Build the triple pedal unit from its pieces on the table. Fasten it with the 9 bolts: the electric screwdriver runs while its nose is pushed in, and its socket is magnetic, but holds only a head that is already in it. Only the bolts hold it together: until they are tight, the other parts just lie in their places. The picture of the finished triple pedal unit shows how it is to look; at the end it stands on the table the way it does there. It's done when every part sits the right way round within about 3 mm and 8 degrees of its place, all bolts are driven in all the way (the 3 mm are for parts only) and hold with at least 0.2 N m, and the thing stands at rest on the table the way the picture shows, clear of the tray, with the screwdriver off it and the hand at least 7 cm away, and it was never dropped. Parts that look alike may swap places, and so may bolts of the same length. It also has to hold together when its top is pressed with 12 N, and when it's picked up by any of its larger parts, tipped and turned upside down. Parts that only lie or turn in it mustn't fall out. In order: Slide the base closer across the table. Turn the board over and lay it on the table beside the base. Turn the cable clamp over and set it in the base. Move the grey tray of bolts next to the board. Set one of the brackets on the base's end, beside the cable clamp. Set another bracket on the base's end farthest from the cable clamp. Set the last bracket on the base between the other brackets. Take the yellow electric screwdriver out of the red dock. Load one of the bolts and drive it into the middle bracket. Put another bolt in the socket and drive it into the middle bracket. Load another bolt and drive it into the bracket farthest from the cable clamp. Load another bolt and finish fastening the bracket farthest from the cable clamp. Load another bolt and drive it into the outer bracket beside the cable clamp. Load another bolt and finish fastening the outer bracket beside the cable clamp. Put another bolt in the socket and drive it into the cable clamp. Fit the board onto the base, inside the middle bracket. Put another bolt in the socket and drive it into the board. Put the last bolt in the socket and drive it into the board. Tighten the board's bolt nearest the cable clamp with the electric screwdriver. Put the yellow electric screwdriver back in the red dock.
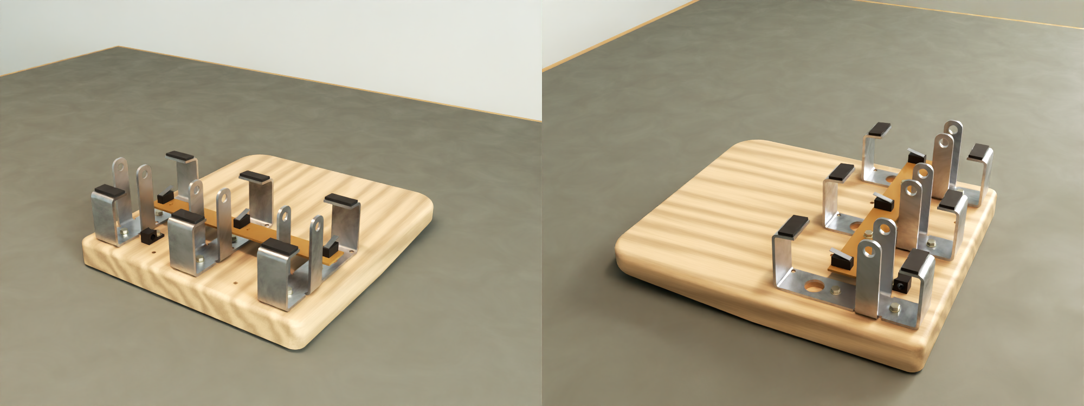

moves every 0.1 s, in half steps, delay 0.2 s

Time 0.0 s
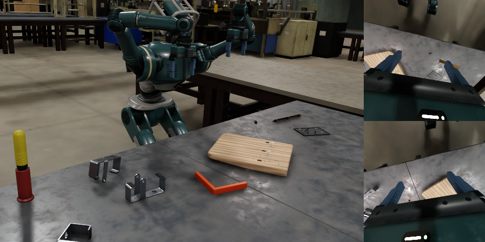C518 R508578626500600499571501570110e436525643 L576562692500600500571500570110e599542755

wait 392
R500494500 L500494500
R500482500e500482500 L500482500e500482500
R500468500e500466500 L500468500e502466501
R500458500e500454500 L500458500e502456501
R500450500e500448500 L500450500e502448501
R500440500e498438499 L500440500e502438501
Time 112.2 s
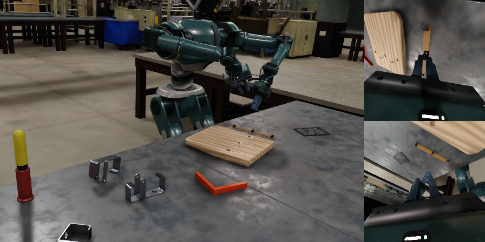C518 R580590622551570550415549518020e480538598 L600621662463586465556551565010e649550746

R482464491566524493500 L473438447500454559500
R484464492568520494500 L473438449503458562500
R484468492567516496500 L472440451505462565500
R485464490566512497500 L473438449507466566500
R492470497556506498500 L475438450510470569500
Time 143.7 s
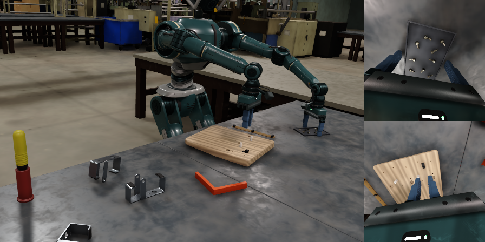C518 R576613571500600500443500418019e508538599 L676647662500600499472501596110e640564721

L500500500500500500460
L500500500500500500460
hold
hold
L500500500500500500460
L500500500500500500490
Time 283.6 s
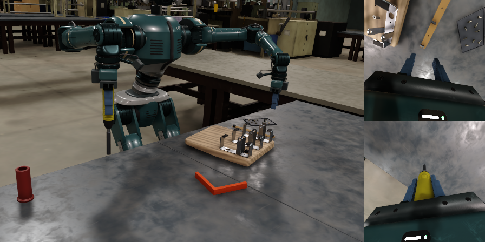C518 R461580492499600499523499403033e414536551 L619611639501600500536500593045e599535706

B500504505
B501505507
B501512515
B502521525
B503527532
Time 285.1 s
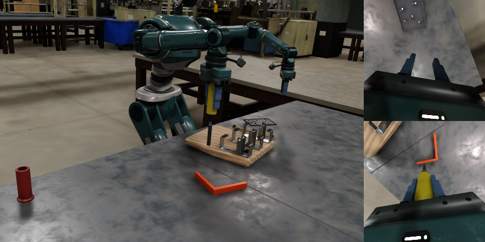C518 R535579519500600499549499413033e476536564 L647611705501600500509500600045e608535765

hold
hold
hold
hold
hold
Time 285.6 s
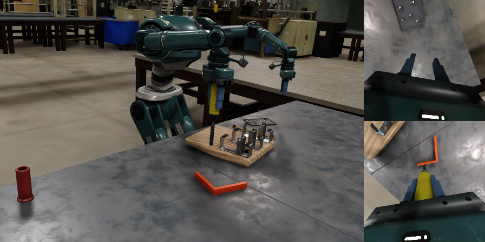C518 R537580520500600499550499413033e477536564 L647611707501600501508499600045e608535768

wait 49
L498500499500500500465
L492506495500496500500
L482514488500488500500
L462526473500476500500
L443536459500464500500
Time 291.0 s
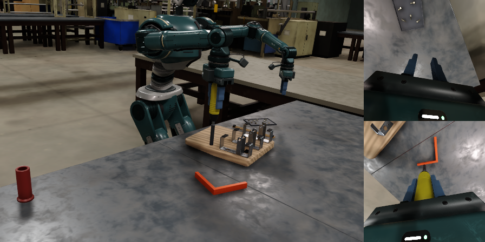C518 R537580520500600499550499413033e478536565 L646611706501600501506499600031e608535767

L433544452500458500500
L432546451498456499500
L432548451497454501500
L431548453499454502500e511514457
L431548453500454500500
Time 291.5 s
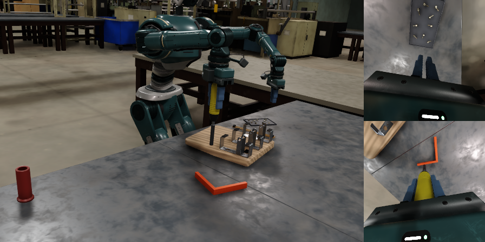C518 R537580520500600499550499413033e478536565 L630622695501600500471500596010e610538762

L433546452498456499500
L442546460497464501500
L459542471499472502500
L478532486500484500500
L493518496500494500500
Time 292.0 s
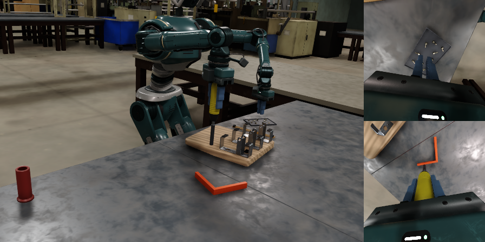C518 R537580520500600499550499413033e478537565 L613635683500600500438500578010e613544750

L497508501
L500502500
hold
hold
hold
hold
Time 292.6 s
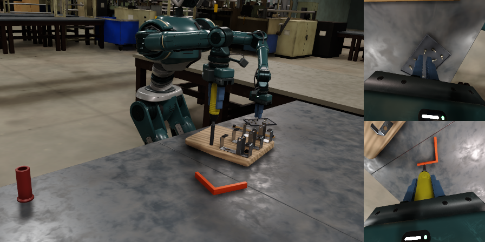C518 R537580520500600499550499413033e478537565 L611639682500600500434500575010e613546746

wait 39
L500502500
L499508502
L499516502
L500526500
L500530500
L500528500
L500520500
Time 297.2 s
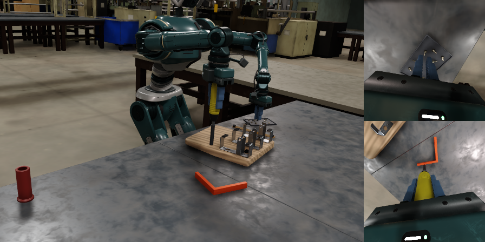C518 R537580520500600499550499413033e478537565 L611642682500600500434500575010e613548746

L500512500
L500506500
L500502500
hold
L500500500500500500490
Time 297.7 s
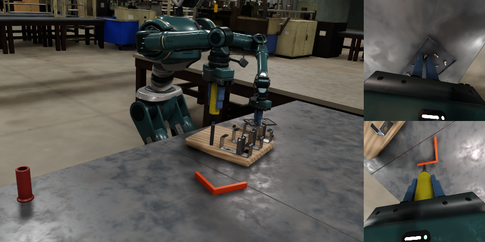C518 R537580520500600499550499413033e478537565 L611647682500600500434500575010e613551744

hold
hold
hold
hold
hold
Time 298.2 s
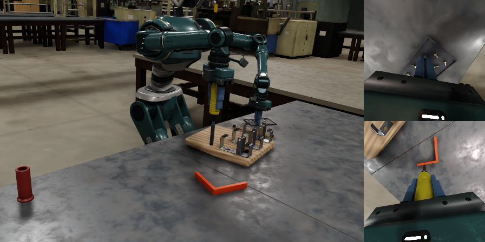C518 R537580520500600499550499413033e478537565 L611647682500600500434500575003e613551744

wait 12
R502498504 L500498500
R506498509 L500494500
R514496523500502500500 L499484494497498501500
R526494545500504500500 L499470487491496503500
R539492565500504500500 L497462472480492509500
R549490582500504500500 L495460452466488516500
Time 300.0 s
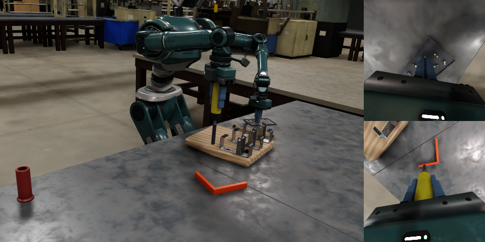C518 R540580524500600499549499413033e478537565 L611644681500600499433501575003e613550745

R555488592500506500500 L493460434455484521500
R557490596500506500500 L492462421449480527500
R558490595501506498500 L490462412447478530500
R558492590503506499500 L490462412445480534500
R557494589502506501500e543488507 L489462414444482535500
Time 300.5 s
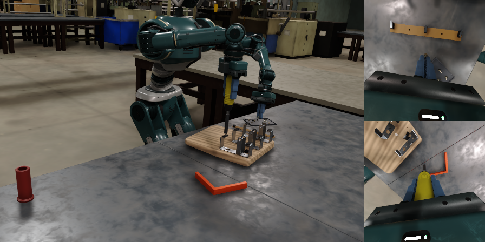C518 R553578547500600499544499410033e480537565 L609634665485591462422512562003e612552753

R554494590500506500500 L489460417446482536500
R554490590500506500500 L491458418447484537500
R557490589501506498500 L490458420449486538500
R558492590501506498500 L492460428452488538500
R557492592500506500500 L495466442459492533500
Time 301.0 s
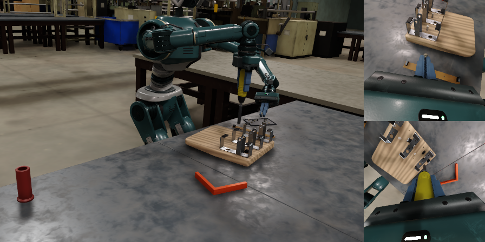C518 R569576571500600499539499408033e493535567 L607623642469554422410509542003e608568755

R555492592500506500500 L499474461470494524500
R555492588500506500500 L500486478482496512500
R556492586501506498500 L498494489
R557494589501508498500e567486541 L498498496499500502500
R554494590500506500500
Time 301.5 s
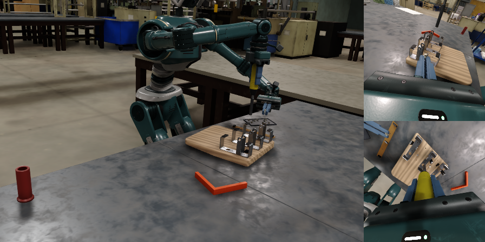C518 R584574596500600500534500406033e510533573 L606617631466523409406500535003e600586749

R552494589500506500500
R553494587501506498500
R556494584501506498500
R549498575500504500500
R537508557498504499500
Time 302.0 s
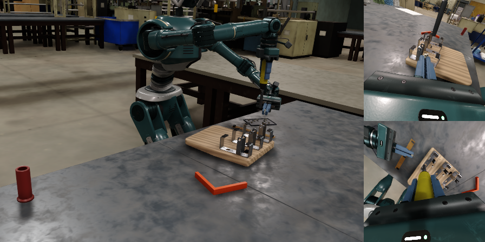C518 R597573617501600500528500404033e529530586 L606617631466523409406499535003e600586749

R522514536
R509510515
R502504504
hold
R497500501
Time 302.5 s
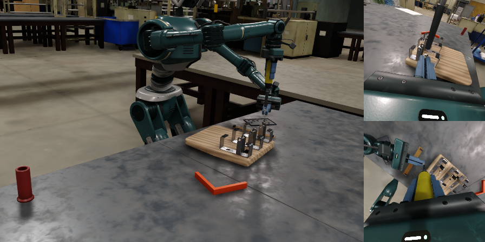C518 R606576631501600500525499403033e538530597 L606617631466523409406499535003e600586749

hold
R500498500
hold
hold
hold
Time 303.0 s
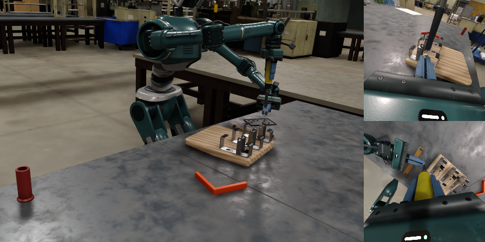C518 R606576631501600500525500403033e538531597 L606617631466523409406499535003e600586749

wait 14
R500500500
R501504503
R502508504
R502510504
R502510501
R502508501
R502504501
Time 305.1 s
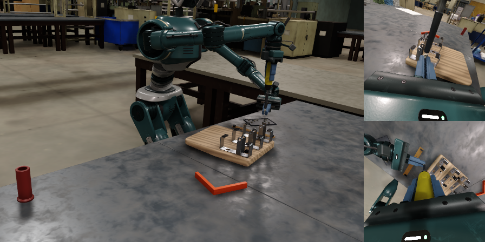C518 R606578631501600500525500403033e538532597 L606617631466523409406499535003e600586749

hold
R500500500 L500498500
R498500503
hold
R496500500
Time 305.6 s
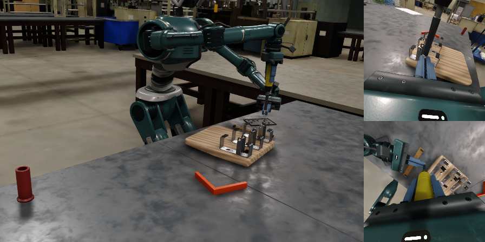C518 R607579631501600500525500403033e539532597 L606617631466523409406499535003e600586749

hold
R500502496
R501504498
R501508503
R501510506 L500496500497500501500
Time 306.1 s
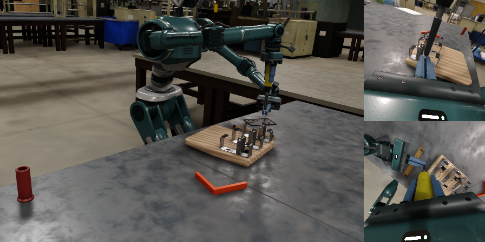C518 R606579631501600500525500403033e538532597 L606617631466523409406499535003e600586749

R501512506
R501510506
hold
R499502502
R498496499
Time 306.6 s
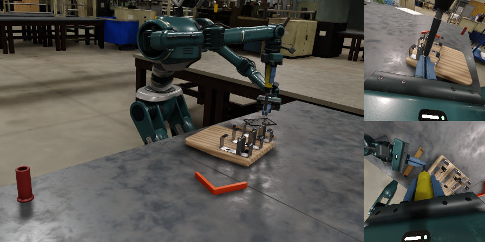C518 R607581632501600499525499403033e539533597 L606617631466523409406499535003e600587749

R498494499
hold
hold
hold
hold
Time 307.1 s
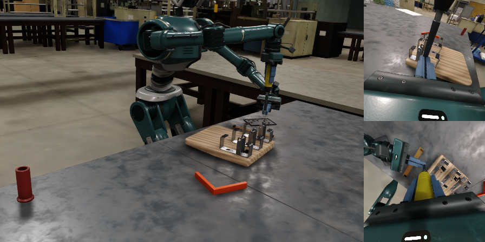C518 R607580632501600499525499403033e539532597 L606616631465522409406499535002e600587749

hold
hold
hold
hold
hold
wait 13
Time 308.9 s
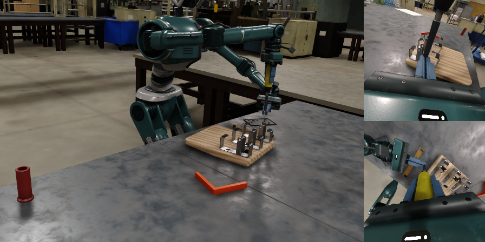C518 R607580632501600500525499403033e539533597 L606616631466522409406499535002e600587749

hold
hold
hold
L500502500500500500515
L500502500500500500508
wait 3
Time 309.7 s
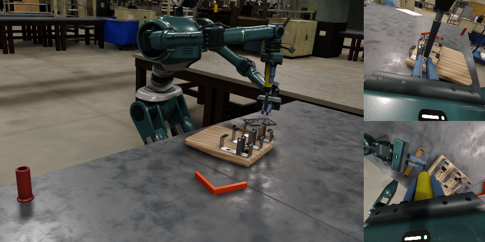C518 R607580632501600500526500403033e539533597 L606617631466522409406499535010e600587749

hold
L500498504
R499496497 L504498512503500499500
R494496491 L505500525507500500500
R484498477 L504506541519498500500
R473504461 L502514556532496499500
R461514439 L500522567546494499500e536408540
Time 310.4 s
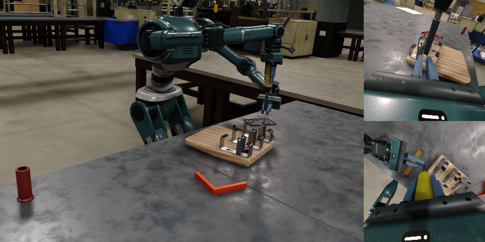C518 R606580631501600500525500403033e538533596 L607617633466525409406498535010e600585751

R452522424502500501500 L495532573558490499500
R444528416 L493536577564486496500
R442528417 L489536579566484497500
R442528417 L493534581565482495500
R443530418 L493534581565480492500
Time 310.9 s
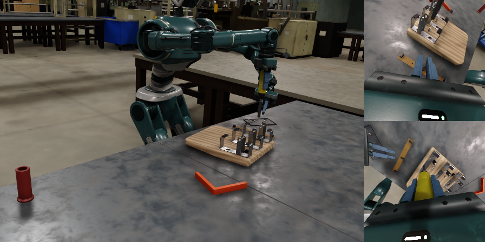C518 R597584617501600500525500403033e526536582 L606622649471557423404488526010e609561760

R449534424 L495534582566478490500e509436468
R456536438e448512474 L495532585564478489500e505468470
R473536461 L496532583559478486500e504488472
R489528481 L495530573552480486500e504504472
R496520495e497508498 L497530553541484488500
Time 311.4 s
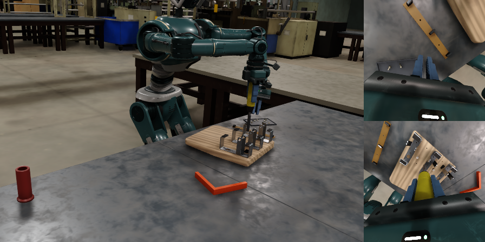C518 R581594594501600501526500403033e508541571 L604632673489595469401487496010e612541754

R500506500 L498524532527490491500e504510472
R501500503e500494500 L499518516513496494500
L497514508
L500504500
L497504501502500501500
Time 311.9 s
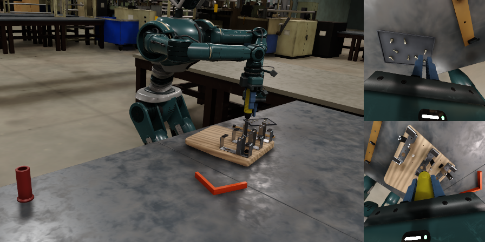C518 R579599591501600500526500403033e506543570 L603639685500600500402500482010e613543748

hold
hold
hold
hold
hold
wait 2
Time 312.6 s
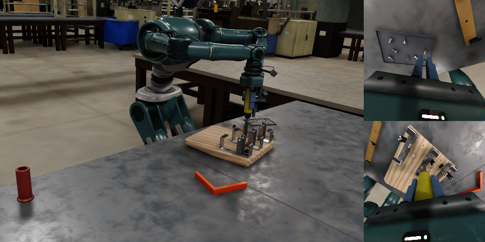C518 R579599591501600500525500403033e506542570 L603639685500600500402500482010e613543747

hold
hold
hold
hold
hold
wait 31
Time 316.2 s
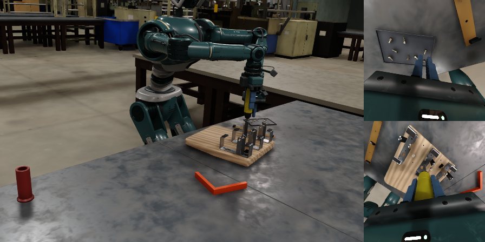C518 R579599591501600500525500403033e506542570 L603639685500600500402500482010e613543747

hold
hold
hold
hold
hold
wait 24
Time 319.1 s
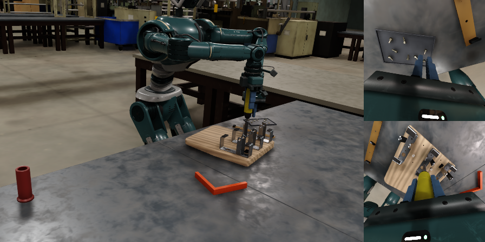C518 R579599591501600500525500403033e506542570 L603639685500600500402500482010e613543747

hold
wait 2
R498500499 L501504498500502500500
R497506501 L501510498500506500500
R497510501 L500522500500508500500
R499512502 L501530503500508500500e500530504
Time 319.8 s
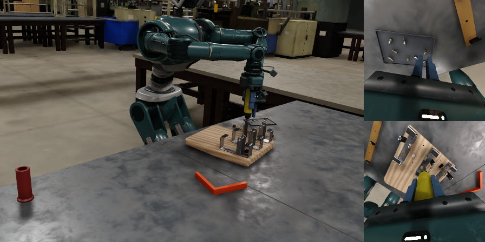C518 R579599591501600500526500403033e506542570 L603640685500600500401500483010e613543746

R500510500 L502528501500506500500
R500508500 L502522501e498528506
R500504500 L501512498
R499508502 L500508500498500499490
R499508502 L498504499
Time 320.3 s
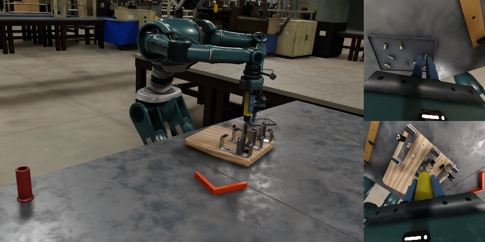C518 R579602592501600500526500403033e506544570 L604646685500600500401500488010e613549746

R498504499 L500500500500500500500
R498502499
R500500500 L500500500
hold
hold
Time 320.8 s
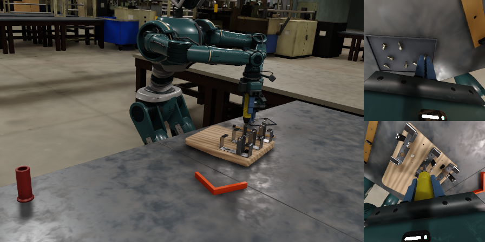C518 R579604592501600500526500403033e506545570 L604647685500600500401500488003e613550747

hold
R500500500
R500506500
R500508500
R499508502
R499508502
R500510500
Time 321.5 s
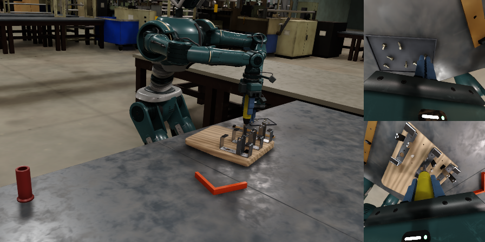C518 R579605592501600500526500403033e506545570 L604647685500600500401500488003e613550747

R500512500
hold
R500510500
R500512500
hold
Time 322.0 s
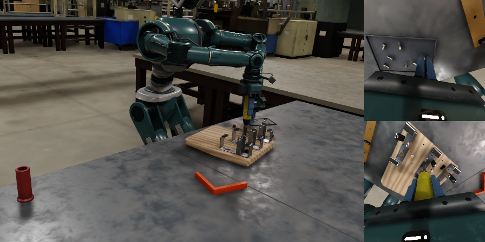C518 R579606592501600500525500403033e506546570 L604647685500600500401500488003e613550746

R500512500
hold
R500512500
hold
R500514500
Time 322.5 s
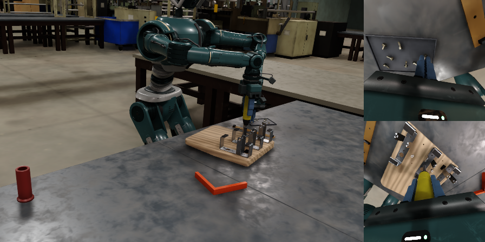C518 R579606592501600500525500403033e506546570 L604647685500600500401500488003e613550746

hold
hold
hold
hold
hold
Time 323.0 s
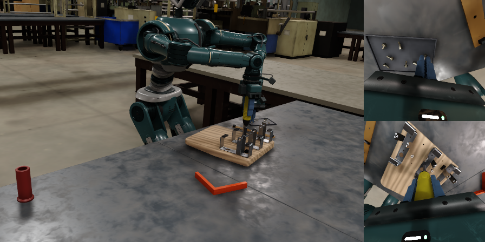C518 R579607592501600500525500403033e506546570 L604647685500600500401500488003e613550746

R500514500
hold
hold
hold
hold
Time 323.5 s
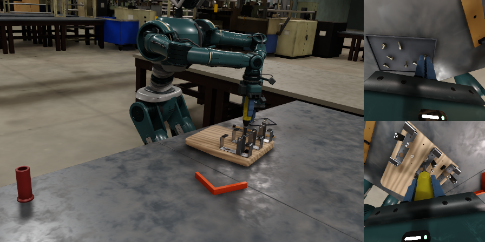C518 R579607592501600500525500403033e506546570 L604647685500600500401500488003e613550746

hold
R500514500
hold
hold
hold
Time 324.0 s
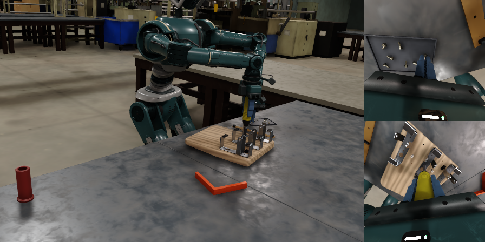C518 R579607592501600500526500403033e506546570 L604647685500600500401500488003e613550746

hold
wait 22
R497510501 L500498500
R497508501 L500494500
R499496502 L502484494496502502500
R500484500 L501472484491504503500
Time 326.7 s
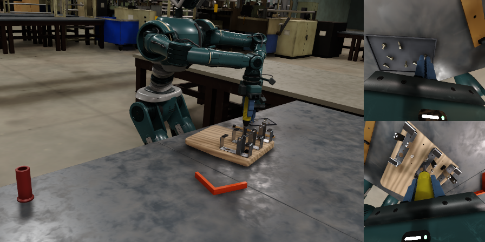C518 R579607592501600500526500403033e506546570 L604646685500600500401500488003e613550747

R501468503 L501464465480506506500
R502446504 L501460446466512512500
R511436516 L502464430455516514500
R524438530 L503468418447518516500
R535444549 L502470413443520515500
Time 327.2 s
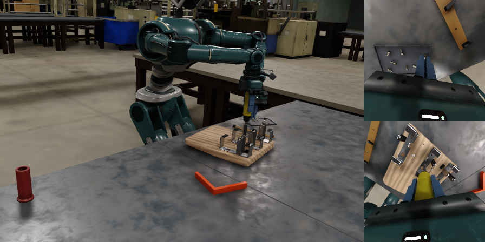C518 R579601592501600501525500403033e506544570 L604639678495599485400494494003e613548751

R545448563 L503466411440520511500
R550450573 L504464412440516509500
R553452577 L505462415440514509500
R553454577 L504460417438514508500
R555454576 L503458418437512505500
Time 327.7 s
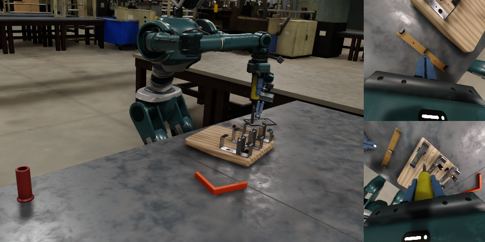C518 R589586606501600500525500403033e518537577 L605630655478578441403485517003e611558756

R553460572 L504462424440510504500
R548468566 L505466434445508505500
R536480552 L504474450456506502500
R524492537 L502482468471502500500
R512500522 L499488483486500500500
